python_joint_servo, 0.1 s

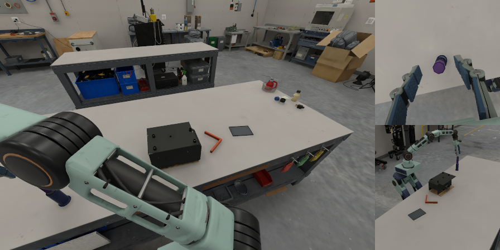R joints -55 50 10 45 -22 77 64, 440 558 256, 27 1 -96, 0 -100 -1, 68. Torso joints 305. Base. Camera 0 107 691, 72 -25 -65, -32 -95 0
arm.servo_j([-0.960, 0.879, 0.176, 0.791, -0.379, 1.350, 1.119])
arm.gripper.move(0.068)
torso.move(0.305)
base.move(0.000, 0.000, 0.000)

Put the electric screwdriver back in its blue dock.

arm.servo_j([-0.962, 0.881, 0.176, 0.765, -0.378, 1.375, 1.113])
